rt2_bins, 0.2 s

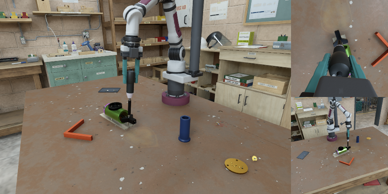R 367 135 222, 8 -6 -99, 98 -17 9, 37. Camera 679 774 408, -48 -80 -35, -85 52 -3

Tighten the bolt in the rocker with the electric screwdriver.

0 128 128 127 128 128 128 168
